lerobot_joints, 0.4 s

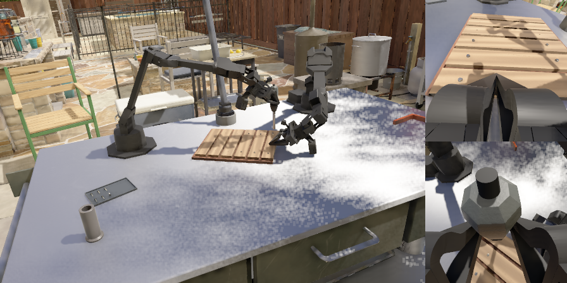R joints 62 27 74 31 41 -46, 288 102 162, -1 71 -70, 100 1 0, 31. L joints 35 48 67 57 77 -112, 393 29 35, -50 -65 -57, -79 61 1, 0. Camera 1384 -551 574, -86 29 -41, 35 93 -8
{"right_j1.pos": 61.8, "right_j2.pos": 27.4, "right_j3.pos": 74.3, "right_j4.pos": 31.1, "right_j5.pos": 41.1, "right_j6.pos": -45.6, "right_grip.pos": 46, "left_j1.pos": 35.4, "left_j2.pos": 48.5, "left_j3.pos": 67.4, "left_j4.pos": 57.1, "left_j5.pos": 77.5, "left_j6.pos": -112.3, "left_grip.pos": 0}

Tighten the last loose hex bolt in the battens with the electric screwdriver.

{"right_j1.pos": 61.8, "right_j2.pos": 27.4, "right_j3.pos": 74.8, "right_j4.pos": 31.7, "right_j5.pos": 40.4, "right_j6.pos": -46.6, "right_grip.pos": 39, "left_j1.pos": 35.4, "left_j2.pos": 48.4, "left_j3.pos": 67.3, "left_j4.pos": 57.1, "left_j5.pos": 77.5, "left_j6.pos": -112.3, "left_grip.pos": 0}
